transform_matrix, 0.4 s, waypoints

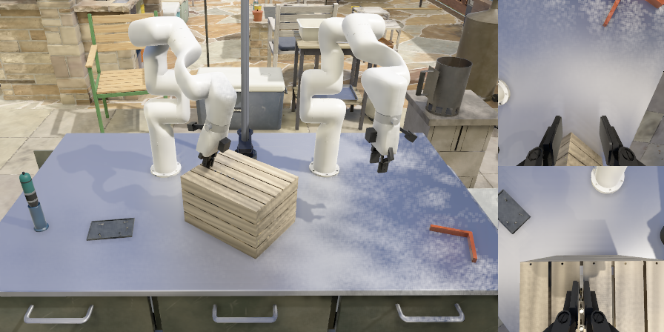R 349 -121 223, -18 -23 -96, -79 61 0, 6. L 401 431 249, 0 0 -100, 98 17 0, 50. Camera 1581 5 976, -85 1 -53, 1 100 0
right matrix: -0.586 -0.790 -0.180 0.349 -0.755 0.613 -0.233 -0.121 0.294 -0.001 -0.956 0.223; gripper: 0.006
left matrix: -0.173 0.985 0.001 0.401 0.985 0.173 -0.001 0.431 -0.001 0.001 -1.000 0.249; gripper: 0.050

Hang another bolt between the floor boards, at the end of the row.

right matrix: -0.586 -0.790 -0.177 0.349 -0.755 0.612 -0.233 -0.120 0.292 -0.003 -0.956 0.219; gripper: 0.005
left matrix: -0.174 0.985 0.001 0.401 0.985 0.174 -0.001 0.431 -0.001 0.001 -1.000 0.249
